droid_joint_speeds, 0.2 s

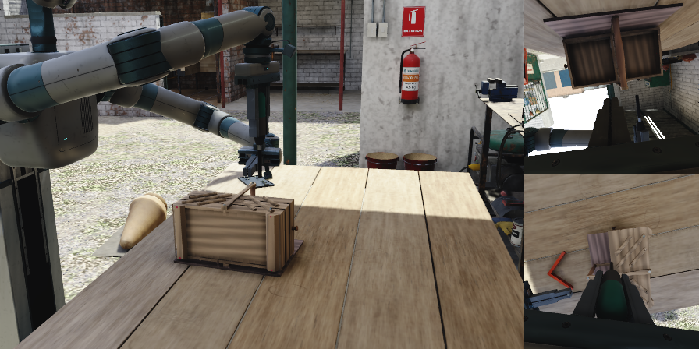R joints 103 15 -85 80 -79 100 -93, 649 -26 1084, 0 0 -100, -35 -94 0, 32. L joints 51 54 -67 95 -22 52 -97, 576 134 935, 0 -100 -7, 100 0 0, 2. Torso joints 667. Base. Camera 962 -1292 1329, -23 94 -26, 97 23 -2

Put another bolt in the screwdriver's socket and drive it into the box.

[0.05, -0.33, 0.03, -0.01, 0.07, -0.03, 0.33, 0.82, 0.00, 0.00, 0.00, 0.00, 0.00, 0.00, 0.00, 1.00, 0.000, 0.000, 0.000, 0.00]
